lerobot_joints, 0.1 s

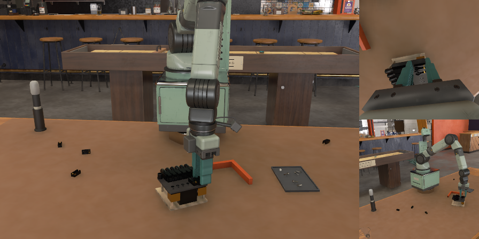R joints -18 52 -11 107 22 23 52, 458 51 69, 0 0 -100, 88 48 1, 33. Camera 1282 79 502, -94 -10 -32, -10 99 0
{"j1.pos": -18.3, "j2.pos": 52.0, "j3.pos": -10.8, "j4.pos": 106.7, "j5.pos": 22.4, "j6.pos": 23.1, "j7.pos": 52.2, "grip.pos": 35}

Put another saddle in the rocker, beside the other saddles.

{"j1.pos": -18.7, "j2.pos": 50.4, "j3.pos": -11.3, "j4.pos": 107.4, "j5.pos": 22.2, "j6.pos": 24.1, "j7.pos": 52.4, "grip.pos": 54}
